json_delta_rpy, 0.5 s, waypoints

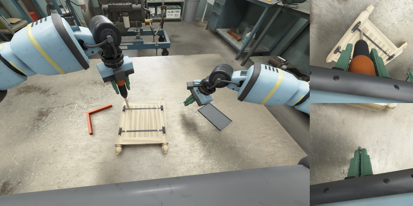R 537 -201 819, 14 37 -92, 93 27 25, 2. L 544 99 940, 0 0 -100, 42 -91 0, 37. Base. Head -5 52. Camera 200 -7 1268, 62 -5 -79, -9 -100 0

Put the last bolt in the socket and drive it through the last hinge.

{"right": {"position": {"x": 18.4, "y": 114.7, "z": 16.6}, "rotation": {"roll": 25.0, "pitch": 11.1, "yaw": -8.0}, "grip": 0.00}, "left": {"position": {"x": 0.0, "y": 0.1, "z": -11.2}, "rotation": {"roll": 0.1, "pitch": 0.2, "yaw": 0.0}, "grip": 0.00}, "base": {"forward": 0.0, "left": 0.2, "turn_left": 0.0}}
